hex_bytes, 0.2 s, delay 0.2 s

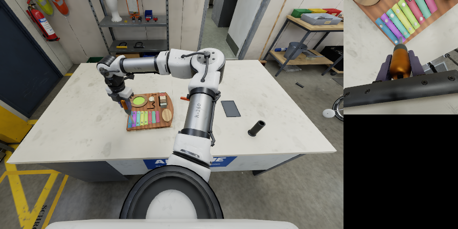R -237 491 439, 0 100 0, 94 0 -34, 34. Base. Head 0 52. Camera 683, 0 79 62, 100 0 0

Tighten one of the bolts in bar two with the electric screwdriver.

8097FA809800800800FFF800800800800800
